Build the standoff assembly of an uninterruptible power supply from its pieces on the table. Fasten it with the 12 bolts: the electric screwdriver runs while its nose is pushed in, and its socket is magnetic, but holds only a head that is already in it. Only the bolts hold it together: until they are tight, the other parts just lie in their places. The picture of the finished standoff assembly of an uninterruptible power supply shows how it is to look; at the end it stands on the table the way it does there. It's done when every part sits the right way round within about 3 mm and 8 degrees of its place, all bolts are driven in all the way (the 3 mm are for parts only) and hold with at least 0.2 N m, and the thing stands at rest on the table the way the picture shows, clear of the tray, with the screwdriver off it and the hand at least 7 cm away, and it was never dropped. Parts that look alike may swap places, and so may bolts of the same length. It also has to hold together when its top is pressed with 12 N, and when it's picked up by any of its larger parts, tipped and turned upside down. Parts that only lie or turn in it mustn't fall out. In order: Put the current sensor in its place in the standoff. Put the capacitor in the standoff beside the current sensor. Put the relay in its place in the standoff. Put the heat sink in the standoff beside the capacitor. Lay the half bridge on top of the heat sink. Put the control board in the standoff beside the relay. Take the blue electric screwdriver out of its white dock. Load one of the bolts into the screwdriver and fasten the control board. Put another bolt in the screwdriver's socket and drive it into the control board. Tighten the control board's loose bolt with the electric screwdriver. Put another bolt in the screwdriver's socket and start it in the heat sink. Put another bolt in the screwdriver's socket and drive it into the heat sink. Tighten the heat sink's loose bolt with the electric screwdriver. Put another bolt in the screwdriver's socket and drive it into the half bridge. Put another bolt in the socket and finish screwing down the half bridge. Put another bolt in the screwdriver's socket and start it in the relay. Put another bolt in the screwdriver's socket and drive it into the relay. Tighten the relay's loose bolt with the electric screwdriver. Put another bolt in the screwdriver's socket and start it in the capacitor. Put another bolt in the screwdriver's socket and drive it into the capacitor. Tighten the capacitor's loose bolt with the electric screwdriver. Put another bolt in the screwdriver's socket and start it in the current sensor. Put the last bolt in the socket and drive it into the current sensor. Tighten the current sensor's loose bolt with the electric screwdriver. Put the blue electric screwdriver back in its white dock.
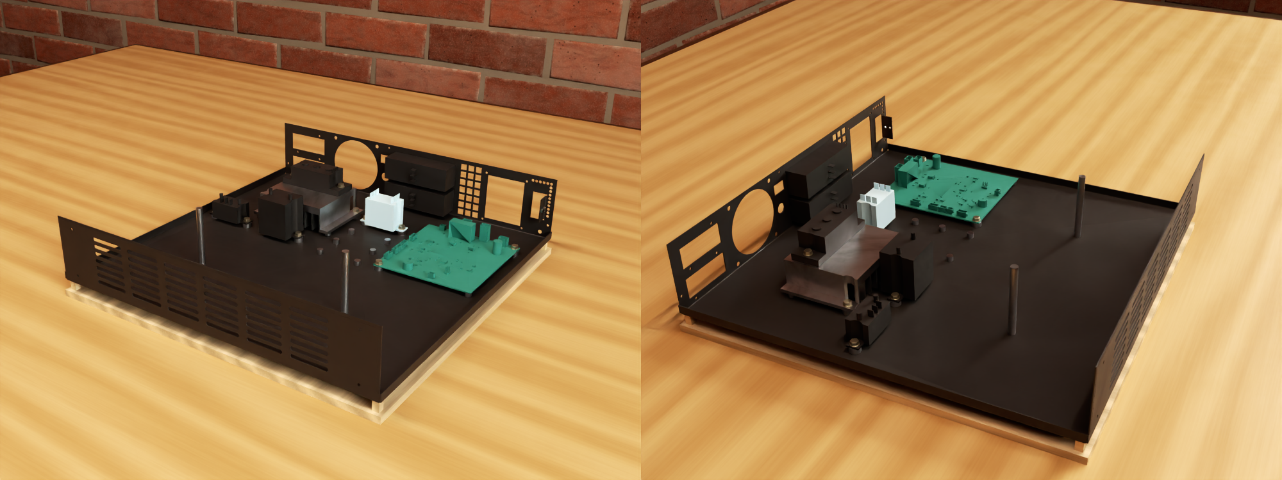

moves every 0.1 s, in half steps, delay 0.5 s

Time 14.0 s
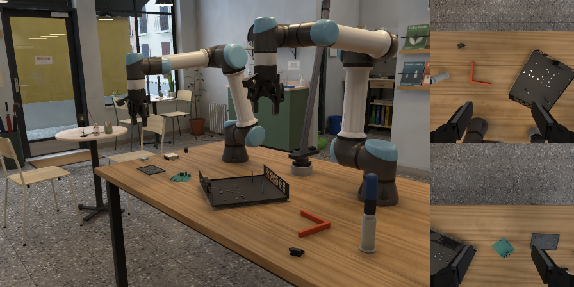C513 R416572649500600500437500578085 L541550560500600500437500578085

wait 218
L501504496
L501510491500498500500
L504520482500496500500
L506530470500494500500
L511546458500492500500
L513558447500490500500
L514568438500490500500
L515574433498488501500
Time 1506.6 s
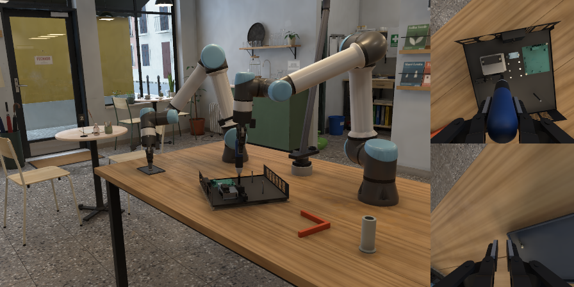C513 R414635700507590458486543589013 L523594615492600500497500600032

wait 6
R500502500500496500500 L500502500
R503504501500490500500 L500496500
R503506501500484500500 L501486502
R501506502500482500500 L501478502
R501506502500484500500 L501462502
R501508502 L501456502
R500510500 L499452498
R500506500 L500454494
R501504502 L503458484
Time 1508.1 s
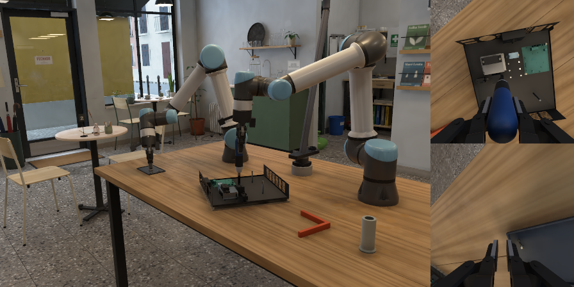C513 R415636700509590458480543588013 L523593615492600500497500600032

R498504507 L505472471
R496504512 L506490462
R496502514 L508512461
R496502514 L508528468
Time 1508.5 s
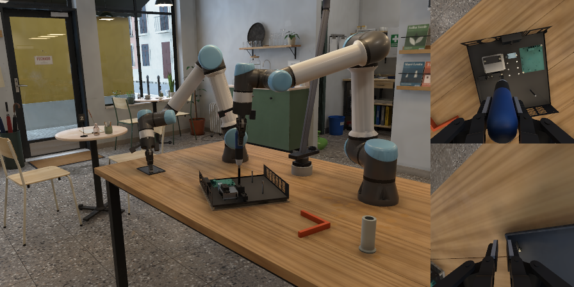C513 R415638701512590459474543587013 L523584615492600500497500600032

R498504511 L503538480
R496502512 L501540491
R496502514 L501536497
R496502514 L500526500
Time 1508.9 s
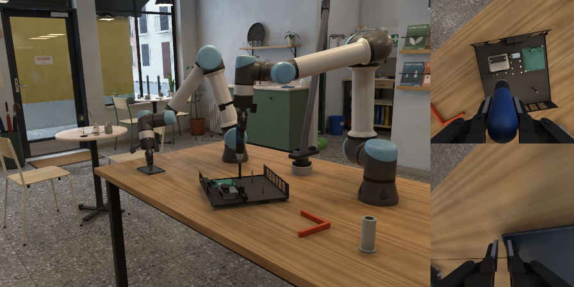C513 R414638702512590459474543587013 L524579610492600500497500600032

R498502511 L501516502
R497502510 L500508500
hold
R500500500
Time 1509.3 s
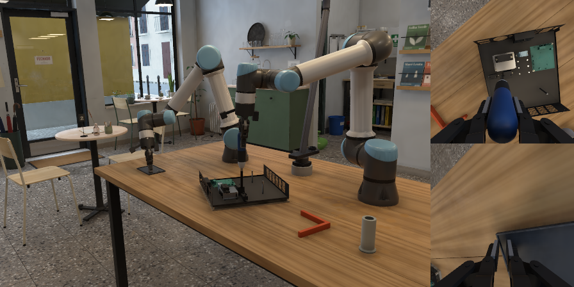C513 R414638705512590459474543587013 L525587605493600500497500600032

R501494497
R501490497503498501500
R500486500506494504500
R497490503514484510500
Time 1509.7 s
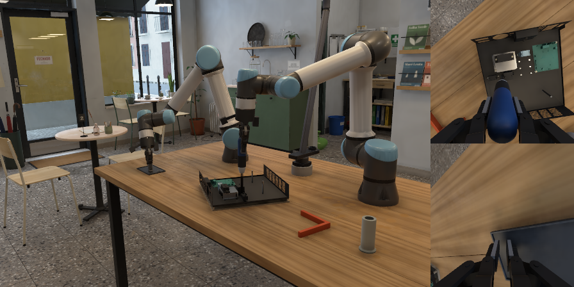C513 R413638707512590459474543587013 L525591605492600500497500600032

R495498504525472517500
R493504505533462520500
R492506507535458522500
R492506507534462518500
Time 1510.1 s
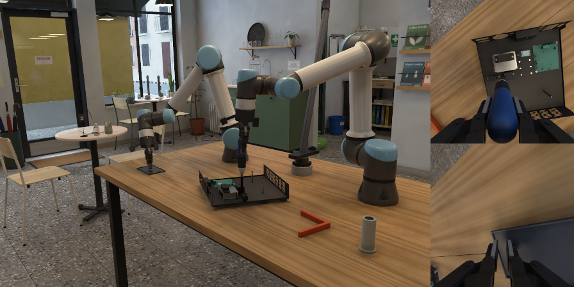C513 R413637707512591460473542587013 L525591605492600500497500600032

R493504505528470513500
R497502503520480508500
hold
R500500500503498501500
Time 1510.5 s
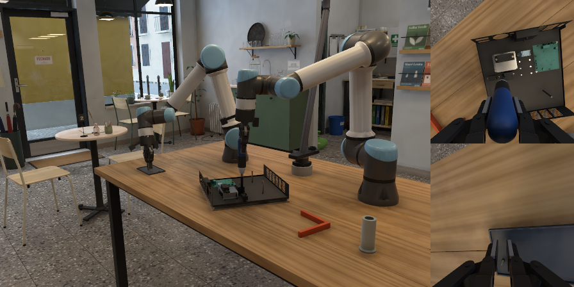C513 R412637708508597477452523585013 L525591605492600500497500600032

hold
hold
hold
hold
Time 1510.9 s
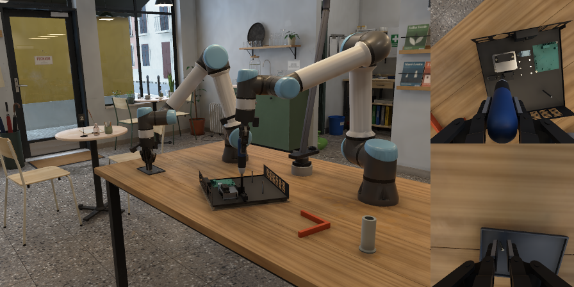C513 R411637709501600498433502574013 L525591605492600500497500600032

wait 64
R500500500500500500496
R502502499500492500500 L499500503
R502502499500480500500 L499502504
R501502497500472500500 L499504504
R501502497500470500500 L501504502
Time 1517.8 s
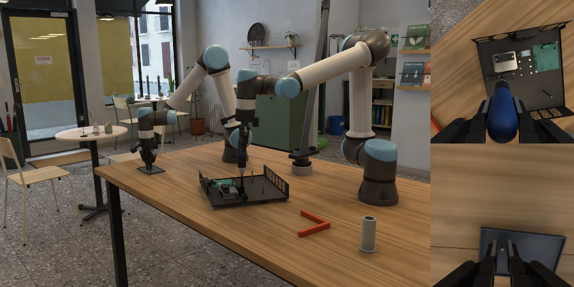C513 R411637709500600499432501573013 L525591605492600500497500600032

R504504499500470500500 L501502502
R504502499500472500500 L501500504
R501502497500480500500
R500504500 L498500501
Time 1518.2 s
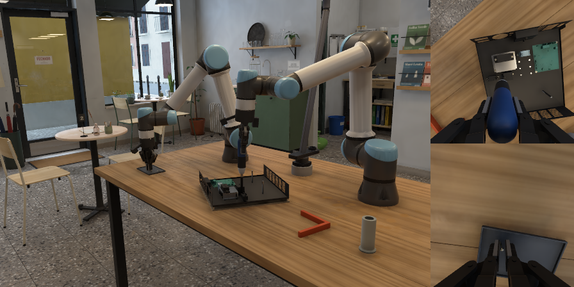C513 R411638709500600499425501566009 L525592605492600500497500600032

R500506500500498500500 L497500499
L501502497
R500500500
L500504500
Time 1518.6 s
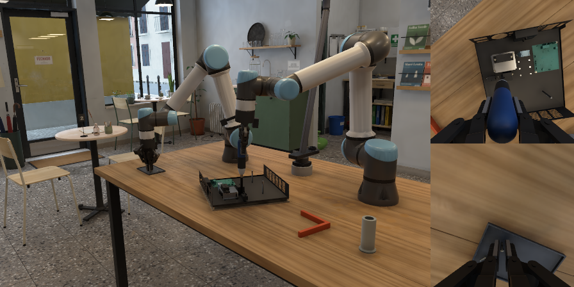C513 R412638709500600500412501548009 L525592606492600500497500600032

L500506500
L500510500
L500510500
L500510500
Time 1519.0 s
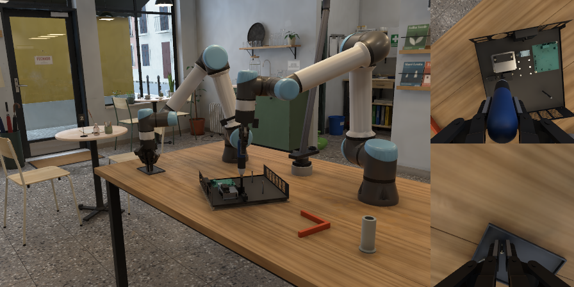C513 R412639709500600500411501546009 L525592605492600500497500600032

L500510500
hold
L500506500
hold
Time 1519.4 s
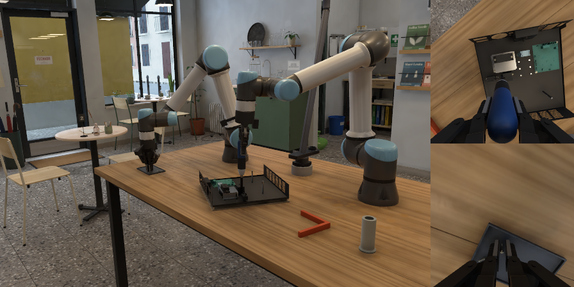C513 R412639709500600500411501546009 L525593605492600500497500600032

L500506500
L500508500
hold
hold
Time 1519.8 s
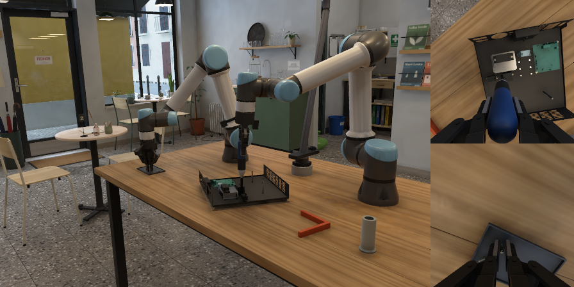C513 R412639709500600500411501546009 L525594606492600500497500600032

hold
hold
hold
L500508500
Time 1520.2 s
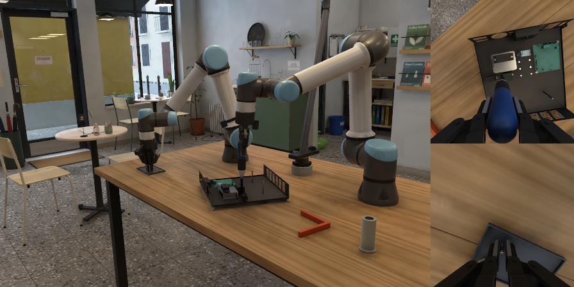C513 R412639709500600500411501546009 L525594606492600500497500600032

hold
hold
hold
hold
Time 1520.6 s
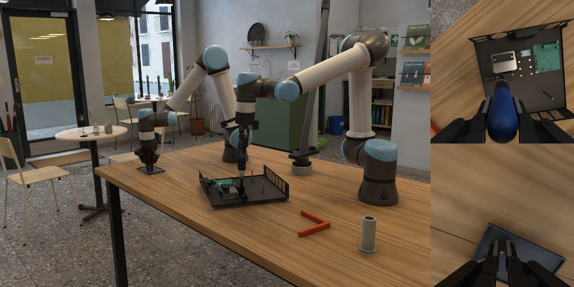C513 R412639709500600500411501546009 L525594606492600500497500600032

hold
hold
hold
hold
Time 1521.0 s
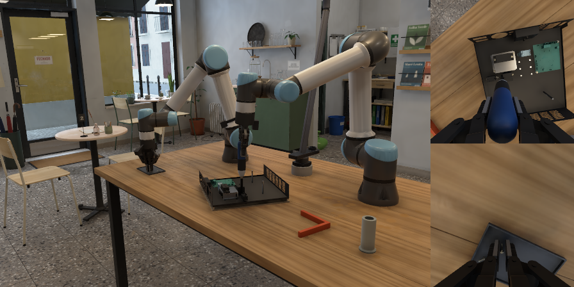C513 R412639709500600500411501546009 L525594606492600500497500600032

hold
hold
hold
hold
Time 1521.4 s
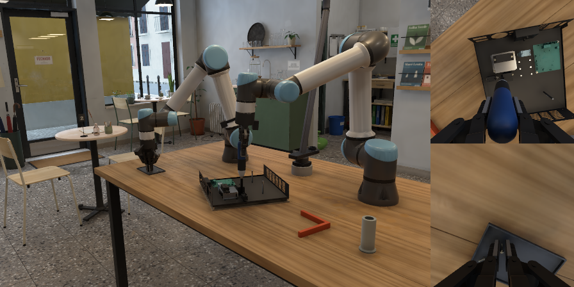C513 R412639709500600500411501546009 L525594606492600500497500600032

hold
hold
hold
hold
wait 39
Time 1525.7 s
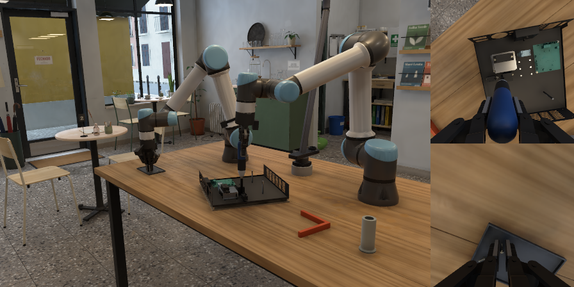C513 R412639709500600500411501546009 L525594606492600500497500600032

hold
hold
hold
hold
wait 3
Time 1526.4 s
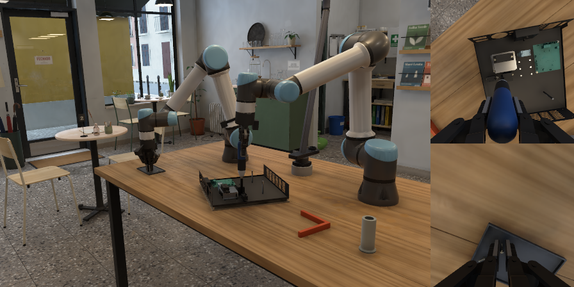C513 R412639709500600500411501546009 L525594606492600500497500600032

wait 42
R500502500 L500500500
R500506500 L500494500
R500508500 L500486500
R500506500 L500478500
R500504500 L500464500
R500502500501500502491 L499456498
L500454500
R500504500500500500500 L499454503
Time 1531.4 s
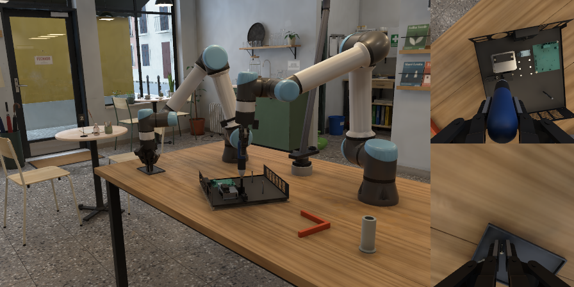C513 R412640709500600500411501546009 L525593606492600500497500600032

L490458514500500506500
L480468528501500510500
R500500500 L472478546503500514500
R500494500 L462488560504500518500
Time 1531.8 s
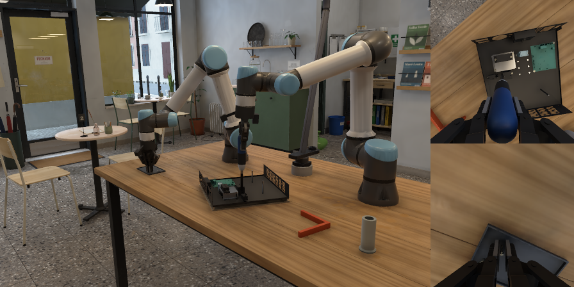C513 R412640709500600500411500546001 L525587605492600500497500600032

R503486497499502498500 L454492573504500524500
R506478494501508496500 L450496581505500526500
R514470486499518490500 L449498586506500528500
R526466476498528484500 L448502586507500527500
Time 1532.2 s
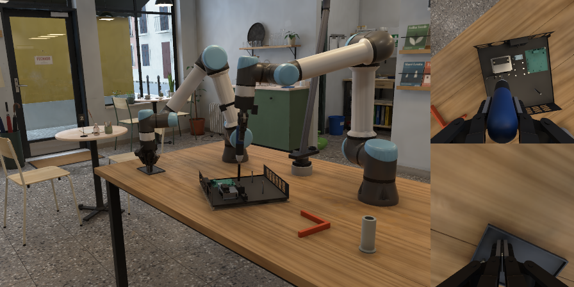C513 R412640709500600500411500546001 L523578609488599500497499600032

R537468466500540477500 L448500586507502527500
R546470456501550468500 L448502588506502528500
R552474450504556465500 L450500587506500530500
R556474449508560461500 L448500586506500530500
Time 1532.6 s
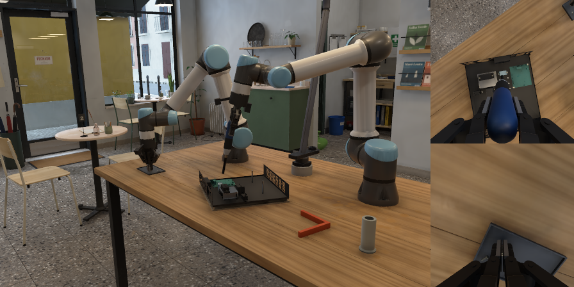C513 R412637708501600500413501549001 L513577624473596503497496600032

R556474449509558461500 L448498582506500528500
R554474449514556461500 L451502577507500525500
R554474447518554460500 L454506567505502521500
R552474450520552459500 L458512555504502518500
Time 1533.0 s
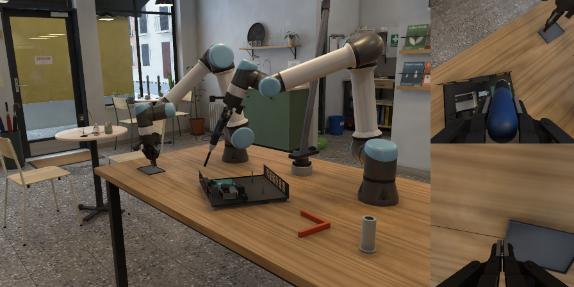C513 R420631701517599497431514572001 L501577643455589507499492600032

R548476456521546463500 L465516538503500514500
R538480463519536470500 L474516522
R527486474515526476500 L482512510501500504500
R517492483509516484500 L491506503
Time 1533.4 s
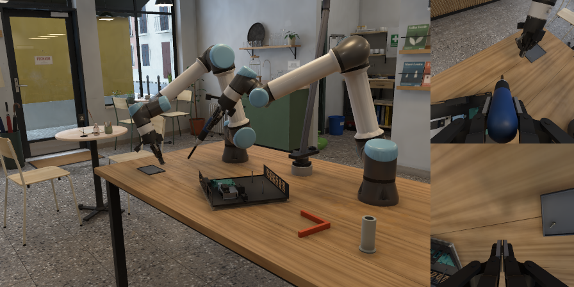C513 R432625689541591493474519595001 L490577661439578510500488599032

R510496492504508492500 L496504499
L499500498501500502500
hold
L500498500
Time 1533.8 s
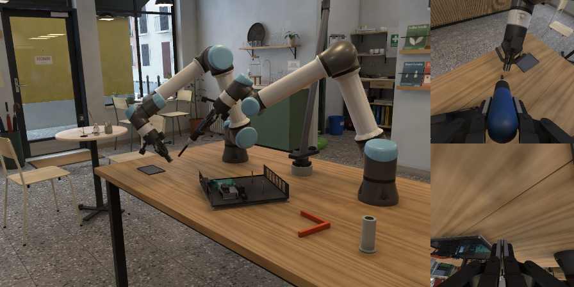C513 R442619680559580489511506599001 L482581670432573511502486599032

hold
hold
hold
hold
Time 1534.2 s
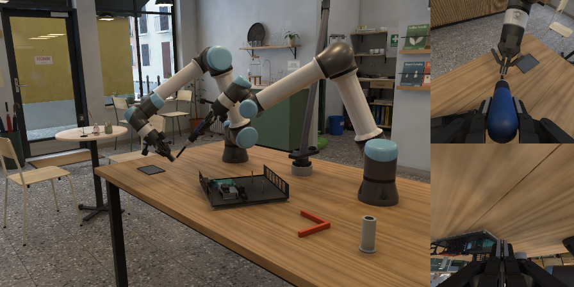C513 R445618678564576488519500598001 L481582671432572512502486599032

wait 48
L497500503
L493504505
L492506503
L494504502
L496502499
hold
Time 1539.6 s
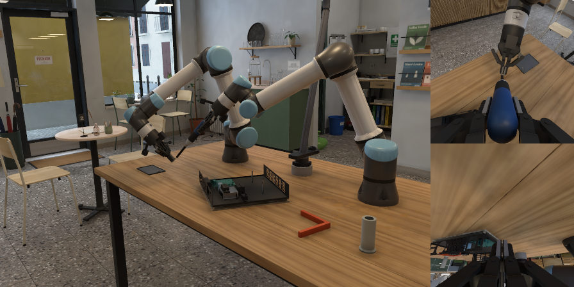C513 R445618678564576487519500598001 L481582671431572512502486599032

hold
R500498500 L503500501499500503500
L501500504
hold
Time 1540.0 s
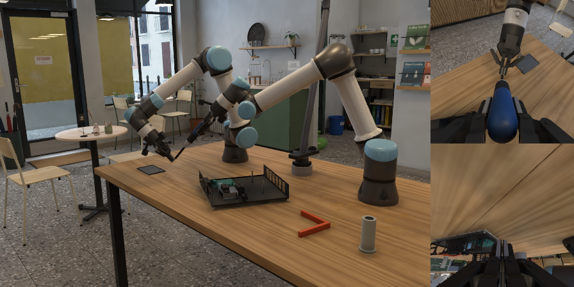C513 R445618678564576487519500598001 L479583672431572512502486599032

L498498501
L497496499
L497496499
L499500498
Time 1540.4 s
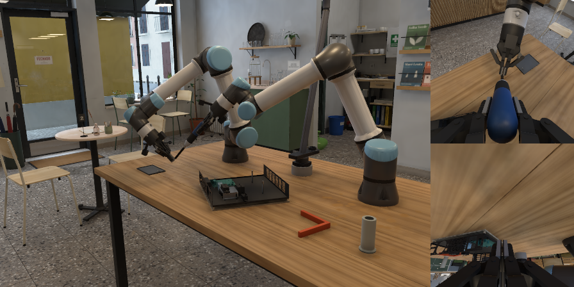C513 R445618678564576488519500598001 L479584672431571512502486599032

hold
L500500500
hold
hold
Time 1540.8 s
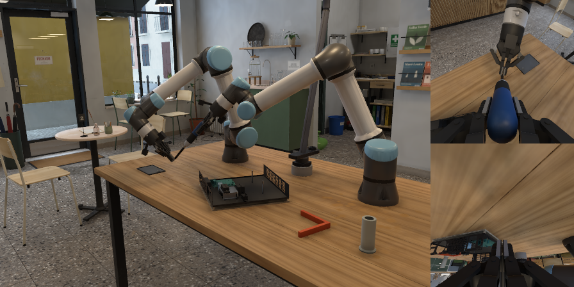C513 R445618678564576487519500598001 L479584672431572511502486599032

hold
hold
hold
hold
hold
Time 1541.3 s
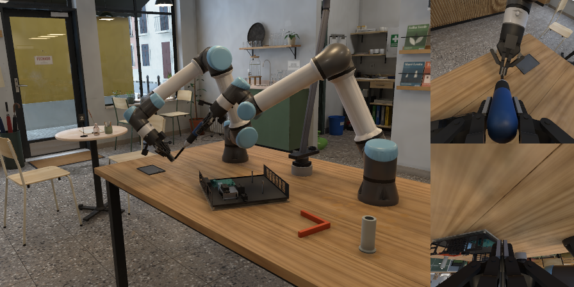C513 R445618678564576487519500598001 L479584672431572512502486599032

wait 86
R500502500500500500514
R500502500500500500506
hold
hold
hold
hold
R500498500
R498496501 L504494501
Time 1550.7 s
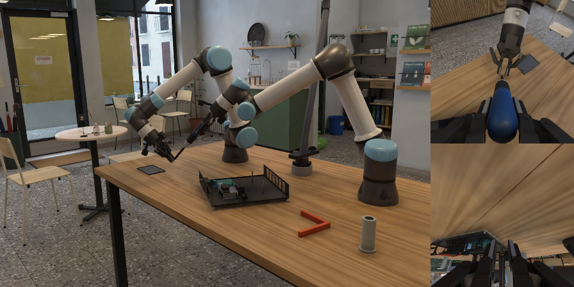C513 R445618678564576487519500598012 L479584672431571511502486599032

R494494502502502499500 L509490497
R489490504504504499500 L516482490500500500500
R484490508506510500500 L521478482501500496500
R482492515513518502500 L531470468499500492500
R482498521520528502500 L540470450498500488500
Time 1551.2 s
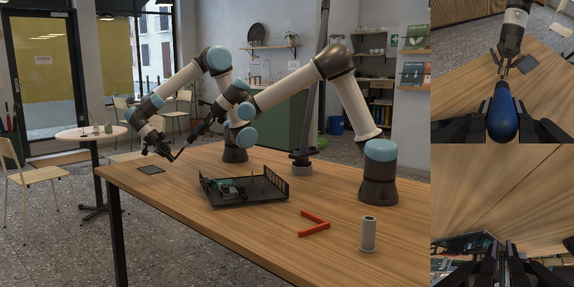C513 R445618678564576487519500598012 L479584672431571511502486599032

R483504525526538501500 L546474431497500484500
R483510529530546502500 L549478417495500480500
R485514531532550501500 L549480411495500479500
R487518534532552501500 L550484406495500479500
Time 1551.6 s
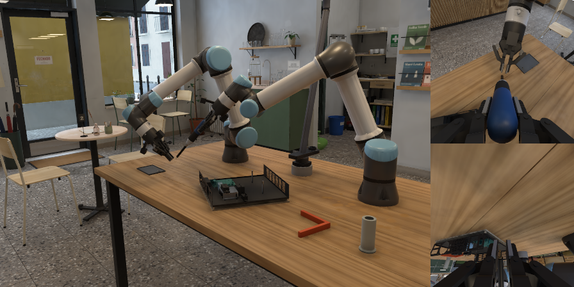C513 R443616679564576487523497597012 L482581670432572512502486599032

R487516534532554501500 L554490405496500476500
R486516532530554500500 L552494407496498476500
R484516533530556500500 L553496403494498477500
R484516533528554501500 L552500406494500477500
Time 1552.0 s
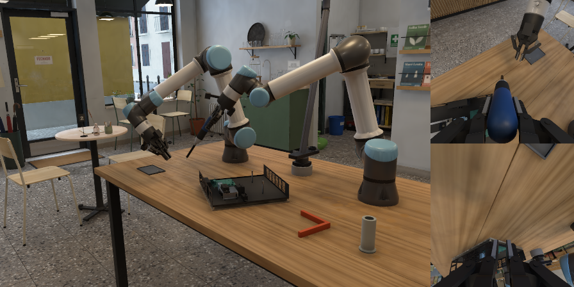C513 R439617684559579485548480585012 L492576655441580510501488599032

R485516535527556499500 L551504404494500477500
R486518532527556497500 L548510407494500477500
R486518532525556500500 L550516406494500477500
R488516532523556498500 L549522411495498479500
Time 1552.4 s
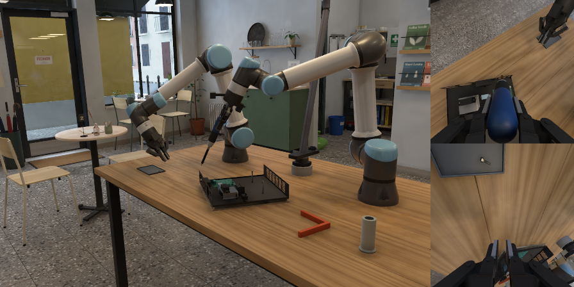C513 R436621692552583481577463551012 L503573635455589508499491600032

R486516532522556496500 L549526415495498479500
R487520530520552497500 L543530423495500480500
R490524525516542498500 L534534439497500484500
R491526518510532499500 L523536458498500488500
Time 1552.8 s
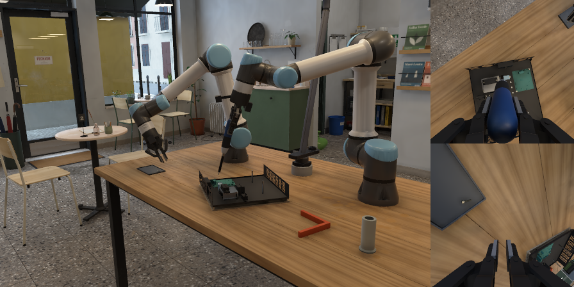C513 R432625699545587478589455506012 L515574614471596504498495600032

R496524512506522500500 L513534476497500492500
R498520507504512501500 L505528490
R499514503 L501518497
R498510501 L500510500
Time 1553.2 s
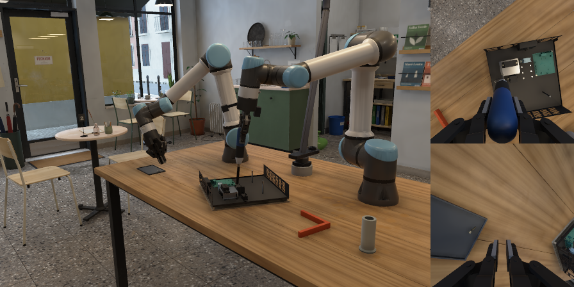C513 R429629706537589475581456462012 L525580596486599501497498600032

R500504500500500500500
hold
hold
hold
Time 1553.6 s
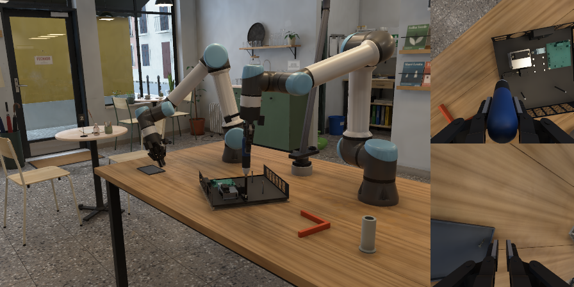C513 R428634709533591474572458446012 L528588590492600500497500600032

hold
hold
hold
hold
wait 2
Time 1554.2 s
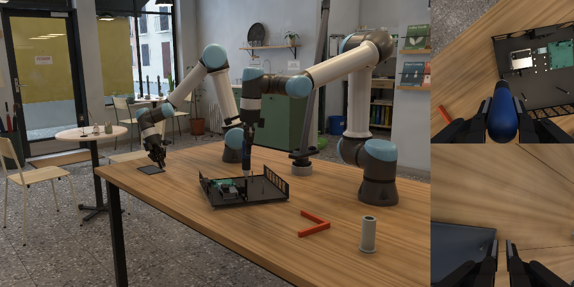C513 R428635709533591474572458445012 L528589590492600500497500600032

hold
hold
hold
hold
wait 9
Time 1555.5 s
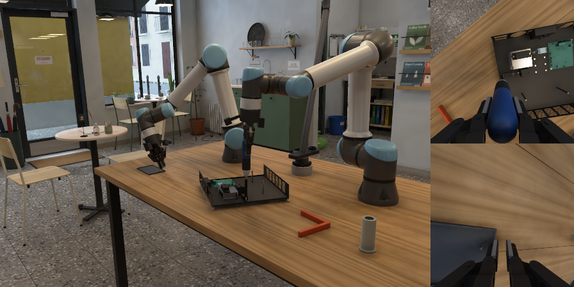C513 R428635709533591474572458445012 L528589590492600500497500600032

hold
hold
hold
hold
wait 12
